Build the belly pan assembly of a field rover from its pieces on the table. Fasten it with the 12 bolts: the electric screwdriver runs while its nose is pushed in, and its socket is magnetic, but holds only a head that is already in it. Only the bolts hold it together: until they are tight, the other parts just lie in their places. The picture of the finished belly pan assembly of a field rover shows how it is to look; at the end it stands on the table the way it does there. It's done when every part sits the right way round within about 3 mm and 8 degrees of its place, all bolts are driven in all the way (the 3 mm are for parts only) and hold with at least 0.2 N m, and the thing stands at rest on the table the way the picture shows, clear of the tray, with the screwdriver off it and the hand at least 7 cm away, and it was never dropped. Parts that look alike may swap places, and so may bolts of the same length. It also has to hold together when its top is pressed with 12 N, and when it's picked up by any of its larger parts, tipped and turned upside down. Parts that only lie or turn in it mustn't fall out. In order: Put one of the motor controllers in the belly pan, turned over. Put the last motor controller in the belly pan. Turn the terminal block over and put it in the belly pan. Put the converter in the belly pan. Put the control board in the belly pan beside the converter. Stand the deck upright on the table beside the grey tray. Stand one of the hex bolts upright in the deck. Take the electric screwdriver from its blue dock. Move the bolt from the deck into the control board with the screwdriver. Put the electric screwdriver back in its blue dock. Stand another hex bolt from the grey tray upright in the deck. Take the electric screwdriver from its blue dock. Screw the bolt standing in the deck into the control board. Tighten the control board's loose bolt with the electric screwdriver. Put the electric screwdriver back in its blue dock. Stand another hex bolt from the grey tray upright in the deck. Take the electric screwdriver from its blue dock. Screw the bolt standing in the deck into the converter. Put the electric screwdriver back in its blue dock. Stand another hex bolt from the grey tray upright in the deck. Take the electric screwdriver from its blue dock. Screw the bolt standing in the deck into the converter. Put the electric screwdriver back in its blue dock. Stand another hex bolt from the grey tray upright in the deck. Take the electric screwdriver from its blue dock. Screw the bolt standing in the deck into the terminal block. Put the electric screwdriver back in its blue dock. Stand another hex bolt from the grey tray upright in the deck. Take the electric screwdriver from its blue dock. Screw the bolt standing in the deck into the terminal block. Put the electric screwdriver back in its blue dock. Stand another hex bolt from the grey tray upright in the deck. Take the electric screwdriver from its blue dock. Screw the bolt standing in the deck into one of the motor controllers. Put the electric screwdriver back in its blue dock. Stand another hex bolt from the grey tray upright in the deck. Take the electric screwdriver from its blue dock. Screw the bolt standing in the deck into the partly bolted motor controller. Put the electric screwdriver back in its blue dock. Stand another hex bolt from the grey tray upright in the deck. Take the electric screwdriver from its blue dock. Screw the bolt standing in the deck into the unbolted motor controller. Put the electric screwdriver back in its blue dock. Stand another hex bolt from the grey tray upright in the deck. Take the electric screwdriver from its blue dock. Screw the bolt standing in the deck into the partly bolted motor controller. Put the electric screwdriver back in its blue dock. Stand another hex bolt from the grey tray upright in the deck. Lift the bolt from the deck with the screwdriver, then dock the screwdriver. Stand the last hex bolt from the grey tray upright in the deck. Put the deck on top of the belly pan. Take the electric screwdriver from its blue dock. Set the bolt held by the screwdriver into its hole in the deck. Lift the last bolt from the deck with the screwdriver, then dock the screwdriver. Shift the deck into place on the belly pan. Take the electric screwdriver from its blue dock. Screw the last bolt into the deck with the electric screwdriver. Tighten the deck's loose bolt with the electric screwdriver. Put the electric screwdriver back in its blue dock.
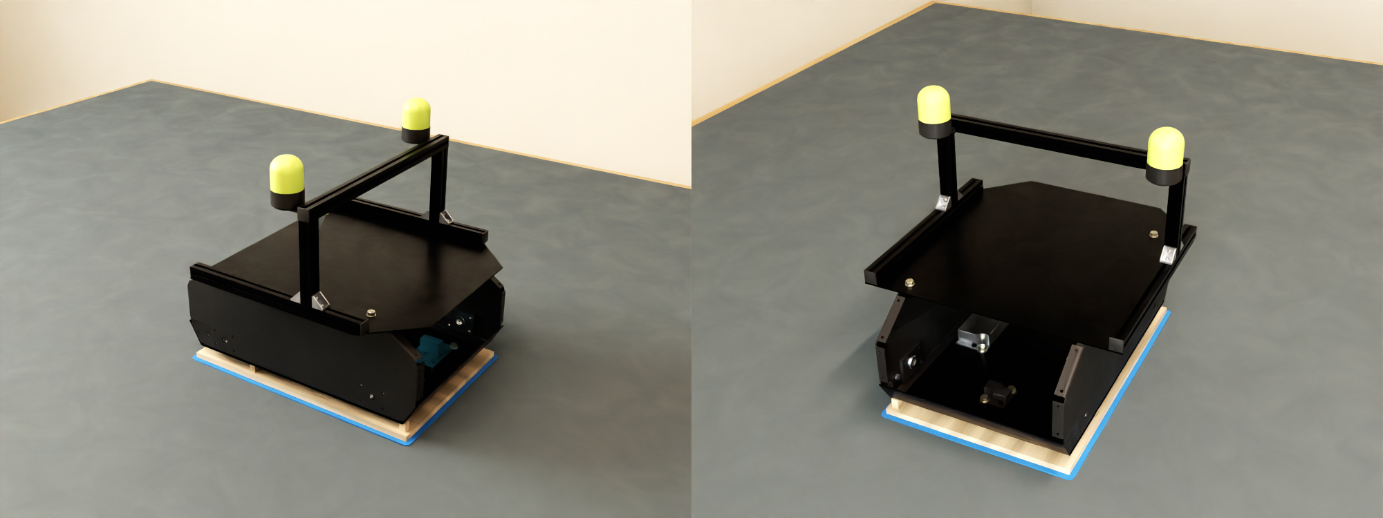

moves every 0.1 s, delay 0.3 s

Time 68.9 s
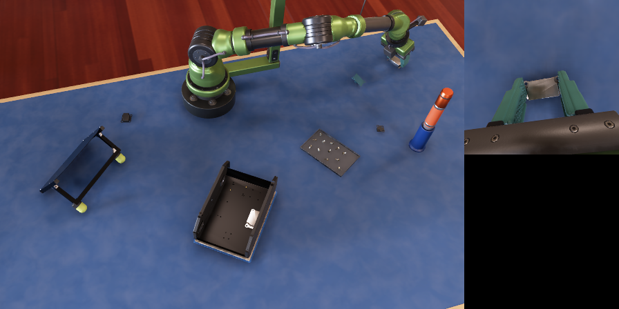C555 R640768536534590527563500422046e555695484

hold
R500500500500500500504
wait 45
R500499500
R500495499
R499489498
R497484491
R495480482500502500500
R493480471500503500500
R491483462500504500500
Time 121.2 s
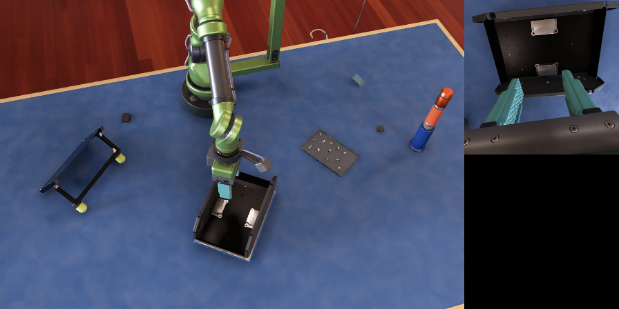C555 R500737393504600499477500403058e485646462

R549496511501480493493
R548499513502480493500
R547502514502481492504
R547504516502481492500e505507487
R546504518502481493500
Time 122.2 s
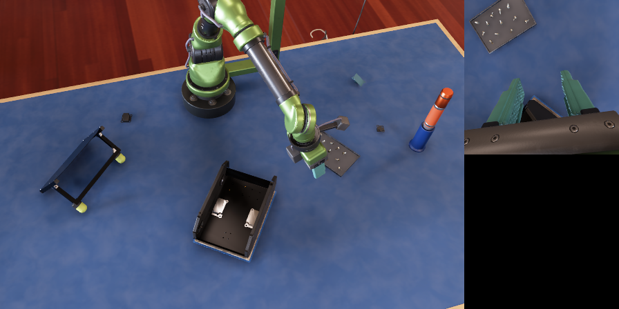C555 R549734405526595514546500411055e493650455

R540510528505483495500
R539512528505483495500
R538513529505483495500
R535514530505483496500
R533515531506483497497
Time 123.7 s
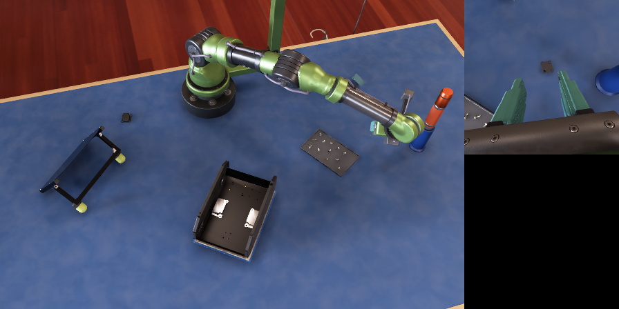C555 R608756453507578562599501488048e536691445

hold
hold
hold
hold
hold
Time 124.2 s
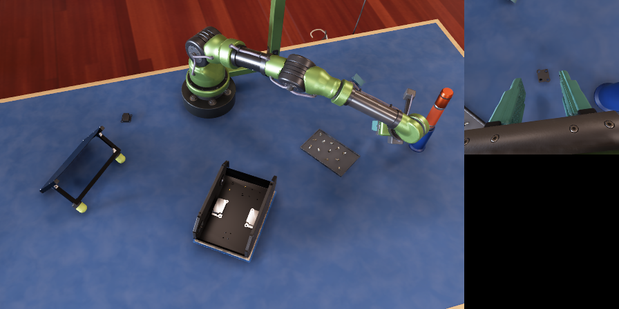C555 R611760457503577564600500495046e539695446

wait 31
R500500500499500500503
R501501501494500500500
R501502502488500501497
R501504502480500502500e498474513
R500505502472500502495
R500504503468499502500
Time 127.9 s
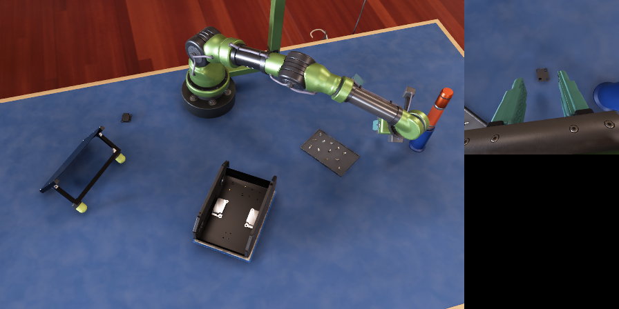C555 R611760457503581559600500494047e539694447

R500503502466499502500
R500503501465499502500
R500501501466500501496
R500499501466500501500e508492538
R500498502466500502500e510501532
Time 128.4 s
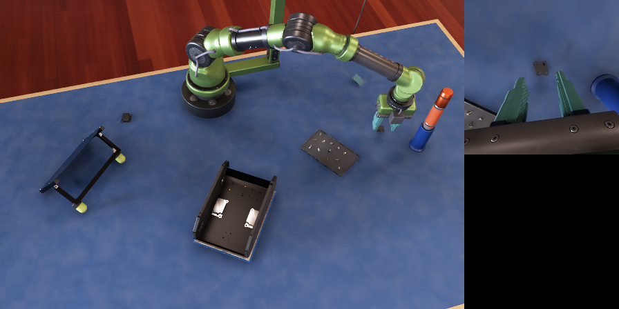C555 R611762458500600507600501495042e540677461

R500498503466500502500e513509528
R500497503467499502497e515517517
R500497503469499501507e516525506
R501498502471500500500e517530501
R501503502479500500500e514529500
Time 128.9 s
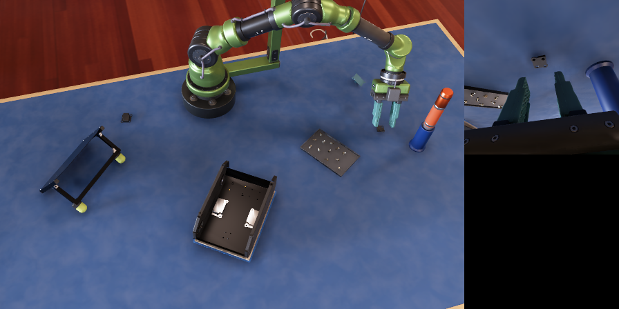C555 R611762459497584446600501496034e545674481

R500508501487500500500e510524499
R499511499493500501500e507518496
R499513499
R500510500e503511494
R501507501500500500493
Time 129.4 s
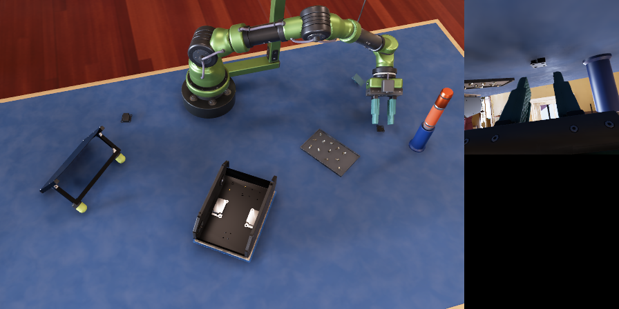C555 R611763461497556418600500496035e552688483

hold
R500501500
R500500500501500500504
R500500500500500500493
R500500500500500500500
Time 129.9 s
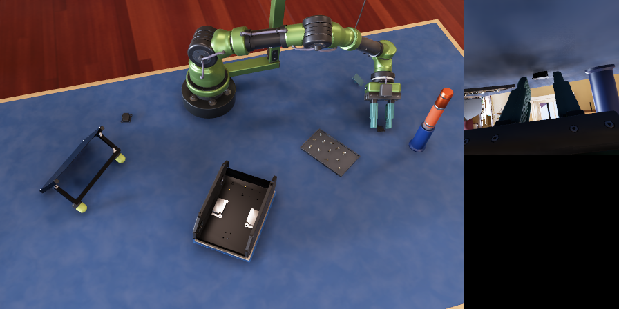C555 R611767461496556417600500496035e554694481

hold
hold
hold
R500500500500500500493
hold
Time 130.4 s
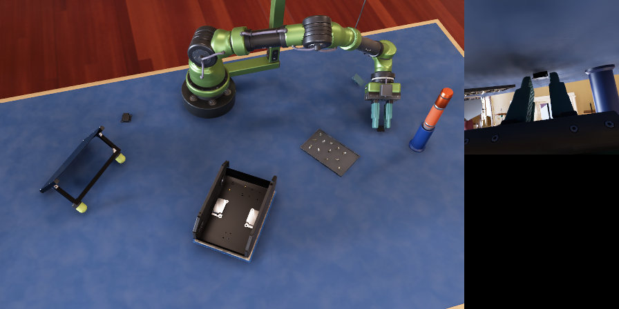C555 R611767461496556417600500496021e554693481

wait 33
R500499500
R499495500
R499491500502499500500e497494492
R499489502507498500500
R497489504513497500500
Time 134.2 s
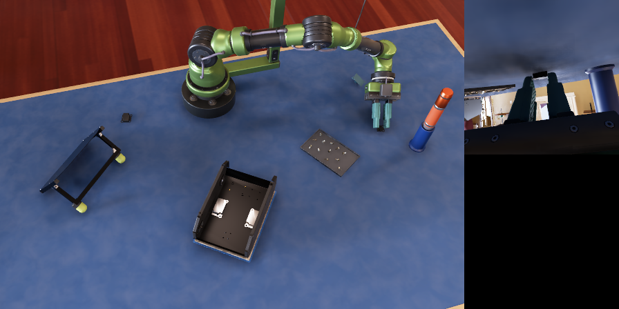C555 R611767461496556417600500496020e554693481

R495494507521495500500
R494500509528494501500
R493504511532493502500e476496452
R492505512533492502500
R491504512533492503500
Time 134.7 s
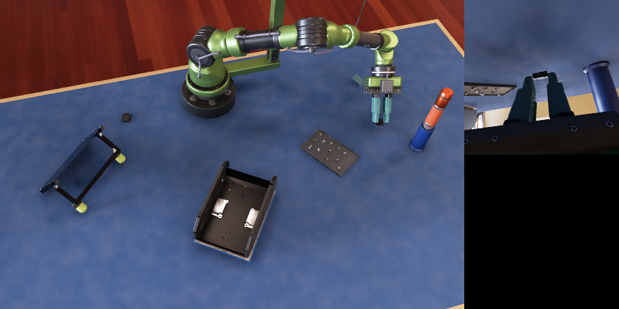C555 R610762462501571430600500501020e548686471

R491503513533492505500e480517462
R491502513533493506500
R491501513532493506500
R490501513532492507500e492529479
R489500513532492509500
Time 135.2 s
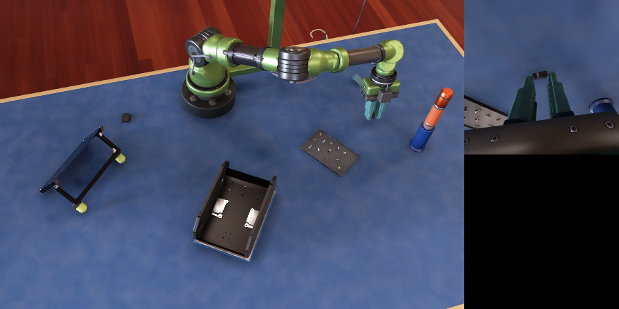C555 R605764470501600490598501518020e536688447

R488498512531492510500
R488497512531492510500e505531498
R487497511531492511500
R487497510530492512500
R488496509528492512500
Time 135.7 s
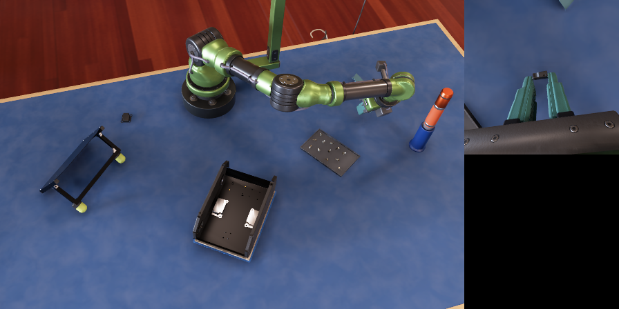C555 R600764476486589542595501531020e532703437

R490497507524493511500
R493501505518495508500
R496506503511497506500
R498509501505498503500
R499510500
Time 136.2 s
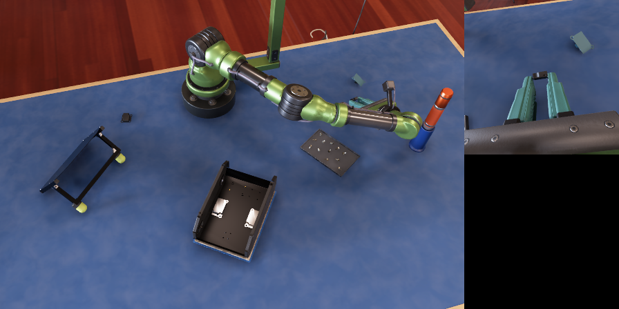C555 R593762481462550578590500544020e540717443

R499509500
R500507500
hold
hold
hold
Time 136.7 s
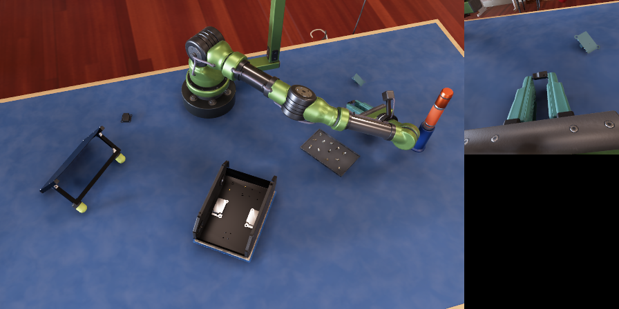C555 R592766482457539581588500547020e543723447

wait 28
R500500500500500500515
R500500500500500500514
hold
hold
hold
hold
R500499500
R500494500
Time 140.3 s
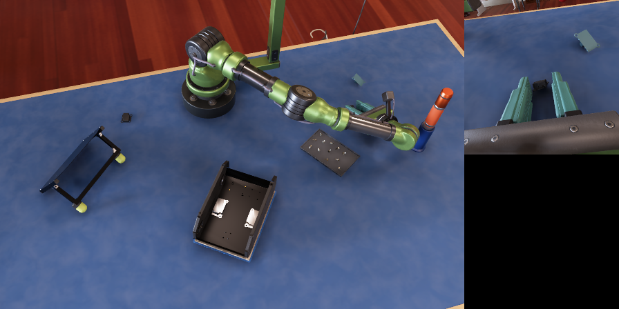C555 R592767482457539581588500547031e543724448

R500489500499500500500
R499486500495500498504e492488489
R499485501490500494500
R499490502482500490500
R499496503475500487508e481470481
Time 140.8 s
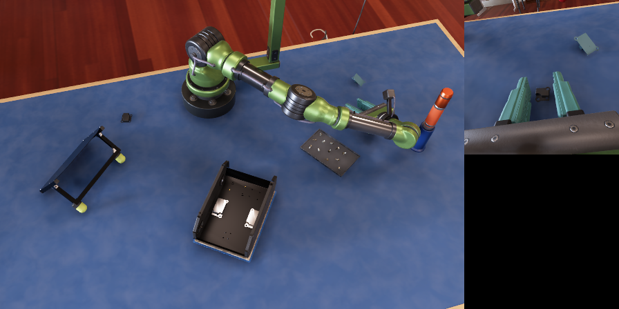C555 R592764482457540581588500547034e543722447

R499500503472500485500
R499501502471500485503
R499500501471500485500
R499499501471500484503e489468500
R500498501472500485500
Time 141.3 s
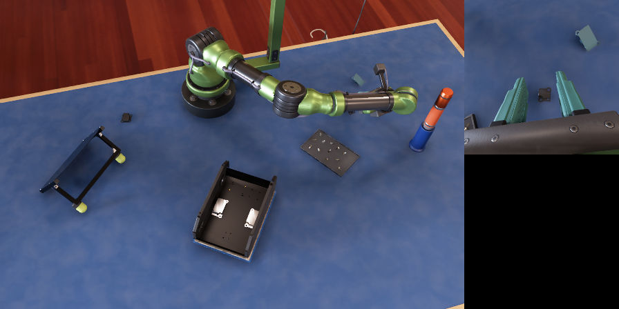C555 R592760483468574559588500547042e534708437

R500498501475501486500
R500498501481501490500
R500498500487500494500
R500499500494500497500
R499500500499500499505
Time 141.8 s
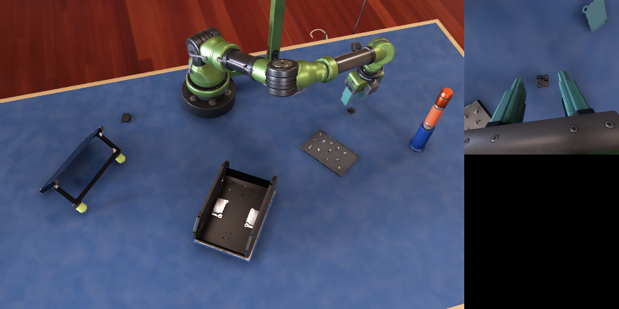C555 R591760484494599512588500547048e528689439

R499500500500500500500
R500500500
hold
R500500500500500500497
hold
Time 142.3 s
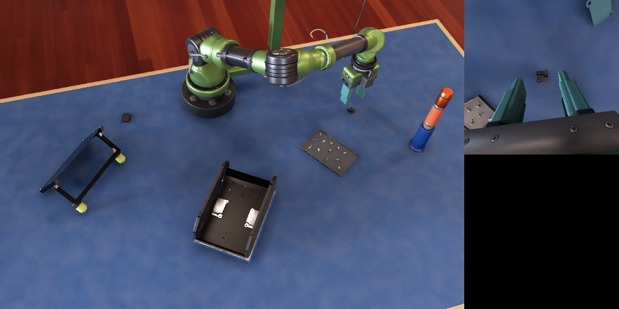C555 R591759484500600500588500547048e528685441

hold
R500500500500500500507
hold
hold
hold
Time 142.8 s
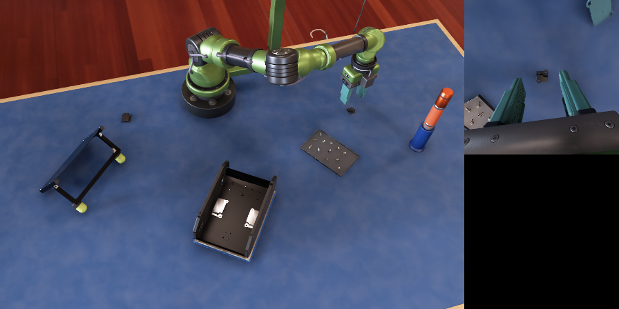C555 R591759484500600500588500547050e528685441

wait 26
R500500500500500500493
R501505497500505500500
R503513492500512500500e502511495
R503517491500513500493
R501517494500508500500
R501515498500503500497
R500512500
R500508501
hold
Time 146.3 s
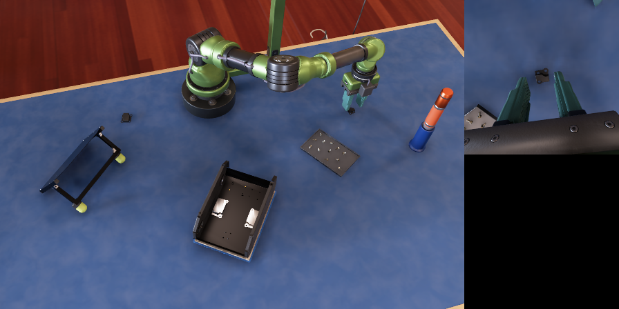C555 R592766481500600500595500532037e529689439

hold
R500500500500500500493
hold
R500500500500500500493
hold
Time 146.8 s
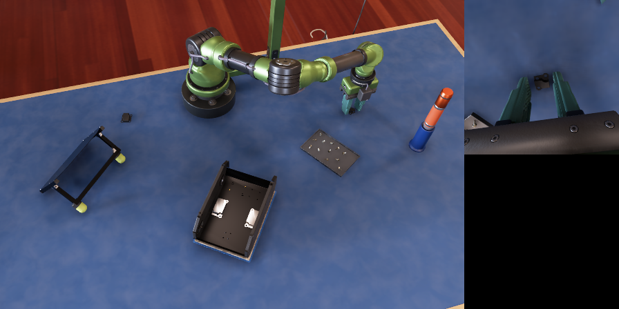C555 R592769481500600500595500532034e530691439

R499500499500500500493
hold
R500500500
hold
hold
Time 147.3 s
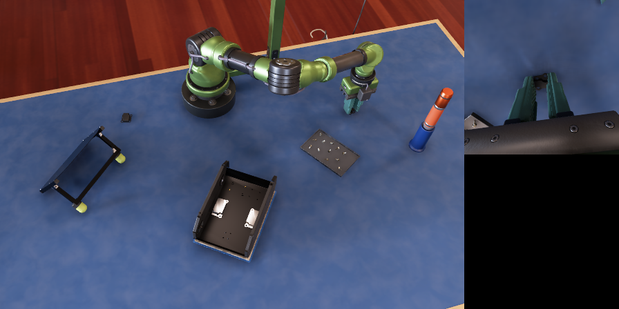C555 R592769481500600500595500532019e530691439

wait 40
R500495499
R500490498
R499483493500501500500
R497477486500502500500
R495475476500504500500e482488492
R493475467500505500500
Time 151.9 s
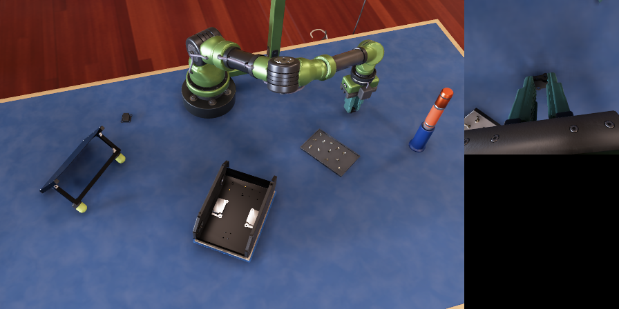C555 R592766480500600500595500532019e529690439

R490477461500505500500
R489479460500505501500
R487482459500506501500e475491491
R485483459500506500500
R482484459500506500500
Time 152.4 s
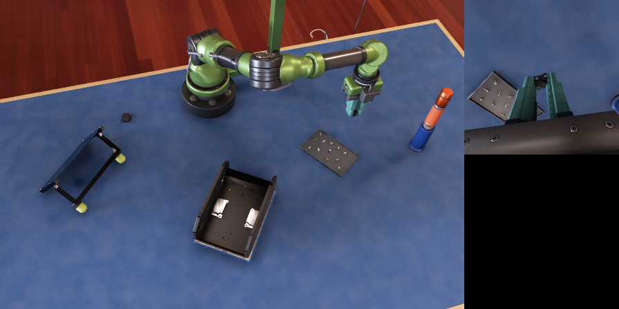C555 R588753463500600500597500524019e519682435

R480486459500506500500e473493493
R479487458499506500500
R477487459499506501500
R476489460500506501500
R475491461500506500500e475498496
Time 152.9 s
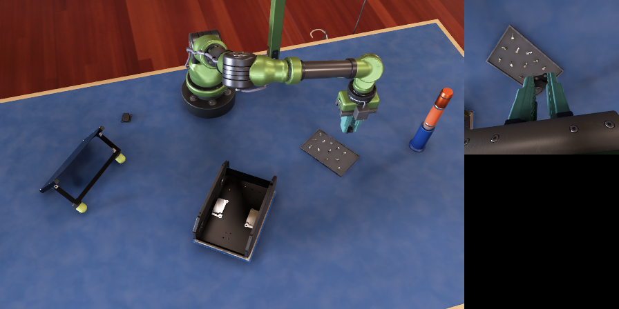C555 R578744441500600500599500513019e503677431

R473491462500506500500
R472491462500506500500
R470492463500507501500
R468493465500507501500e477498501
R467494466500506500500
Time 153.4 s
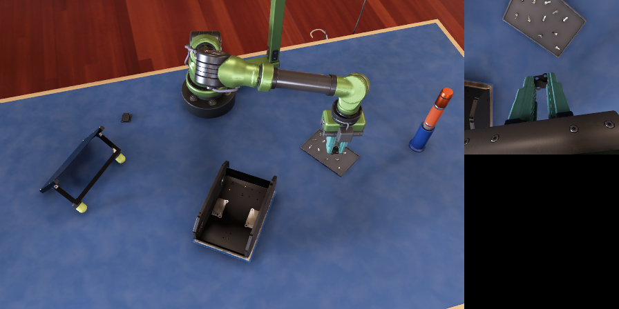C555 R564738419500600500600500501019e489674429

R466495467499506500500
R464496468499506500500e477499503
R462498470500506500500
R461499472500506501500
R461500473500506501500e480502503
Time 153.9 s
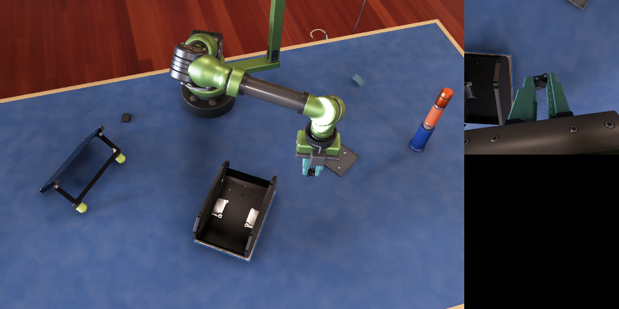C555 R546735400500600500599500489019e476672430

R461501474500506500500
R459502475500506500500
R458504477500506500500
R458507479500506500500e480506503
R458510482500506501500
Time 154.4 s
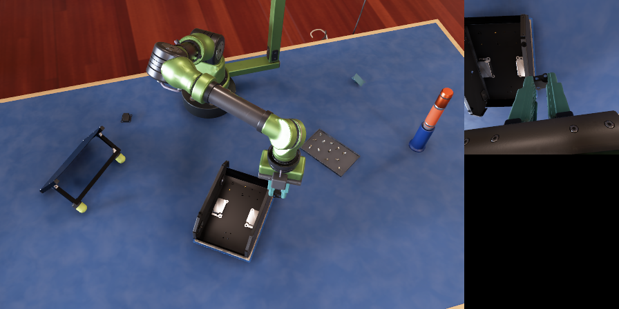C555 R524735385500600500597500478019e464673432

R459512485500506501500
R466517488500505500500
R475523490500504500500e485514498
R486529494
R495533497
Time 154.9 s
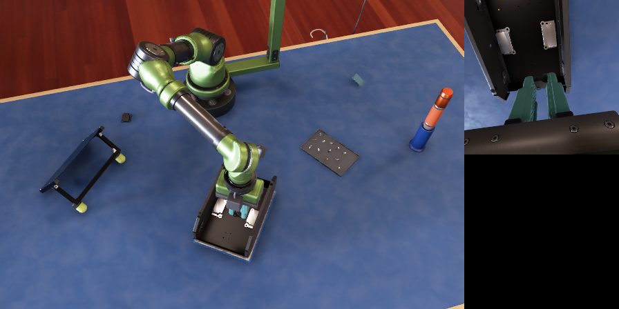C555 R504739375500600500595501468019e453675434

R498534500
R499533501e494518494
R500526501
R501517501
R500509500
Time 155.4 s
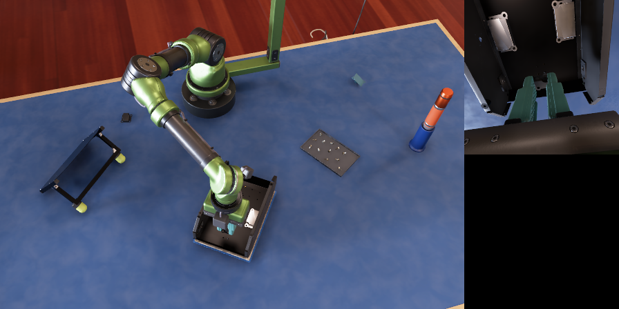C555 R496757372500600501593501464019e448683431

hold
hold
hold
hold
hold
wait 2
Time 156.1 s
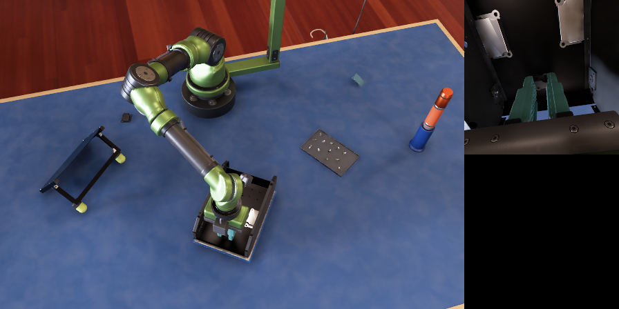C555 R496764373500600500593500464019e447688430

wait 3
R501502501499500500500
R501504502
R500504501499500500500
R499504500
R500503500
R500502500
R501502500
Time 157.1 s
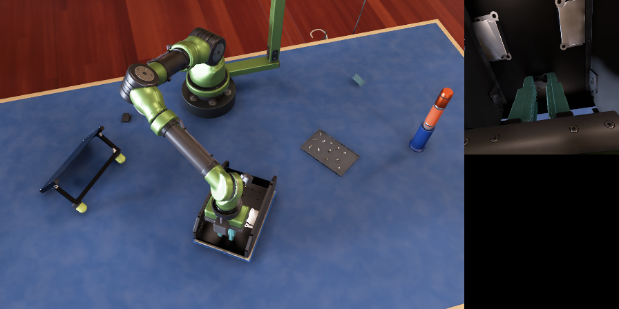C555 R496765373500600499593500464019e446688430

hold
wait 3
R501501500500500500515
hold
hold
hold
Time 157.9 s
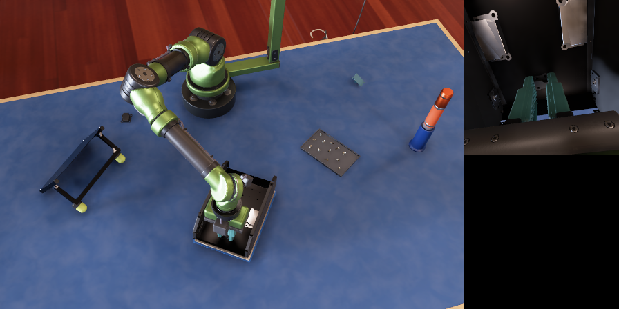C555 R496766373499600499593500464019e446689430

hold
hold
R500494500
R500484499
R499476499
R499474500e500489506
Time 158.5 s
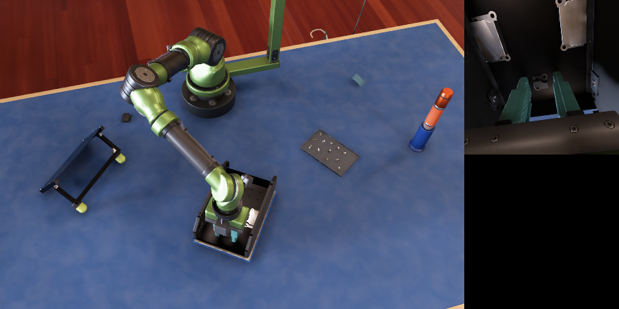C555 R496766373499600499593500464034e447689430

R499480500
R500491500
hold
hold
hold
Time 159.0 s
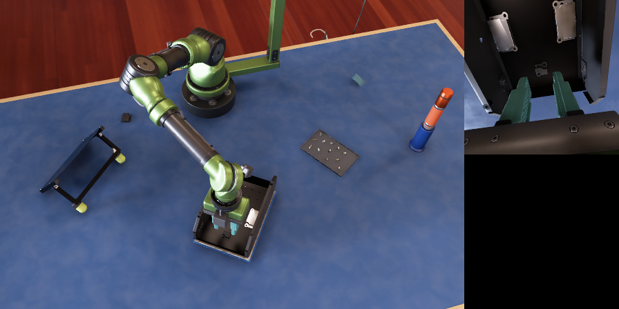C555 R496754373499600499593500464034e447683432

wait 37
R500499500
R500495500
R500490500
R499482501
R497476503
R489476509500499500500
